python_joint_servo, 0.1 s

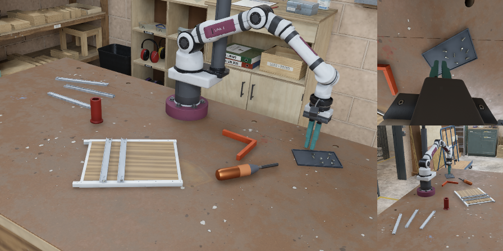R joints -85 58 67 -19 66 -110, 51 511 50, 1 -1 -100, 6 100 -1, 8. Camera 1260 739 690, -77 -44 -46, -52 85 6
arm.servo_j([-1.475, 1.004, 1.164, -0.329, 1.160, -1.915])
arm.gripper.move(0.008)

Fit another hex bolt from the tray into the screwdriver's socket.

arm.servo_j([-1.512, 1.100, 0.975, -0.354, 1.260, -2.020])
arm.gripper.move(0.009)
